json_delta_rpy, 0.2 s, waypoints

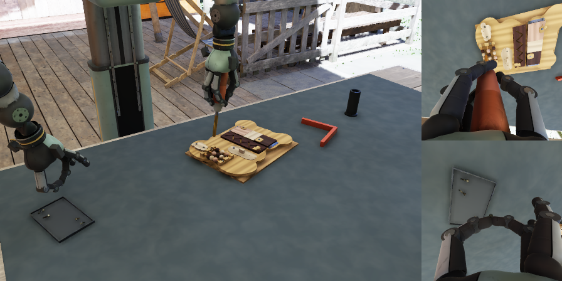R 483 -371 81, -7 25 -96, -65 72 24, 0, tips 0 -8 128, 23 78 145, 0 6 130, -23 78 145. L 491 94 208, 1 -5 -100, 0 100 -5, 27, tips 0 15 144, 23 0 146, 0 -30 147, -23 -1 146. Base. Camera 1332 -454 644, -74 45 -50, 52 85 0

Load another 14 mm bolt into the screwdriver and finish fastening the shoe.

{"right": {"position": {"x": 8.6, "y": 6.4, "z": 6.0}, "rotation": {"roll": 2.5, "pitch": 11.0, "yaw": -32.2}, "thumb": {"thumb_x": 0.0, "thumb_y": 3.7, "thumb_z": -2.5}, "index": {"index_x": 0.0, "index_y": 0.4, "index_z": -0.1}, "middle": {"middle_x": 0.0, "middle_y": -3.9, "middle_z": -1.2}, "ring": {"ring_x": 0.0, "ring_y": -0.1, "ring_z": 0.1}}, "left": {"position": {"x": 9.4, "y": -99.6, "z": 0.0}, "rotation": {"roll": -11.6, "pitch": -0.5, "yaw": 0.0}, "grip": 0.10, "thumb": {"thumb_x": 0.0, "thumb_y": -16.8, "thumb_z": -8.1}, "index": {"index_x": 0.0, "index_y": 0.5, "index_z": 0.3}, "middle": {"middle_x": 0.0, "middle_y": 27.6, "middle_z": -9.2}, "ring": {"ring_x": 0.0, "ring_y": 0.1, "ring_z": 0.2}}, "base": {"forward": 0.1, "left": -0.3, "turn_left": 0.0}}
